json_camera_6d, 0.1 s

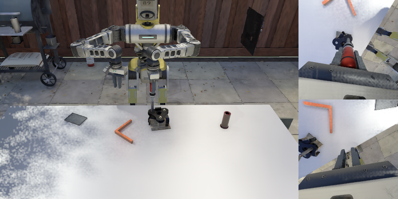R -183 -80 1350, -1 82 58, -95 -20 26, 18. L 18 -60 1280, -1 81 58, -16 -58 80, 33. Base. Camera 1685, 1 -82 -58
{"right": {"position": [-0.183, -0.080, 1.350], "rotation": [-0.324, 0.541, -0.776, -0.946, -0.195, 0.259], "gripper": 0.018}, "left": {"position": [0.018, -0.060, 1.280], "rotation": [-0.988, 0.086, -0.131, -0.156, -0.576, 0.803], "gripper": 0.033}, "base": [0.000, 0.000, 0.000]}

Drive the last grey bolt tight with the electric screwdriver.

{"right": {"position": [-0.183, -0.080, 1.350], "rotation": [-0.324, 0.542, -0.776, -0.946, -0.195, 0.259], "gripper": 0.018}, "left": {"position": [0.018, -0.056, 1.282], "rotation": [-0.988, 0.086, -0.130, -0.156, -0.576, 0.802], "gripper": 0.024}, "base": [0.000, 0.000, 0.000]}
